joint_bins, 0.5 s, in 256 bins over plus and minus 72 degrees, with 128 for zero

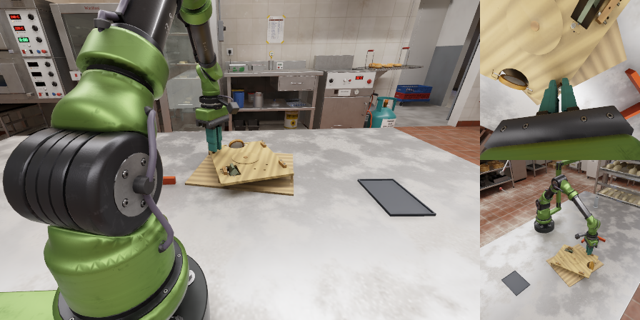R joints 15 38 11 90 -26 61 -72, 472 -62 59, 0 0 -100, -82 58 -1, 11. Camera -174 -122 314, 90 -2 -43, -3 -100 -1

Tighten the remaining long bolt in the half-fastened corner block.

138 131 143 126 115 131 62 31
